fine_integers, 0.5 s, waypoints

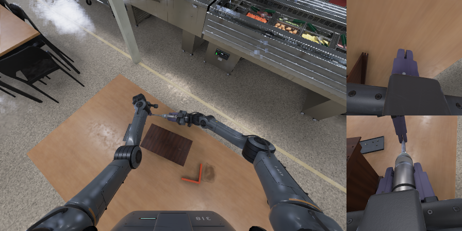R 530 23 139, 24 89 -38, 97 -26 0, 34. L 574 188 91, -3 -12 -99, 97 -26 0, 2. Base. Head 0 68. Camera 217 0 938, 38 0 -93, 0 -100 0
52978,2270,13911,-17137,-13148,-11466,3380,57351,18830,9058,24300,18615,-1459,184,0,0,0,11,11862

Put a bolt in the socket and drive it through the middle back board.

53098,2509,13999,-17120,-13155,-11513,0,57379,18665,9067,24359,18506,-1531,34,-1,-45,4,9,11862
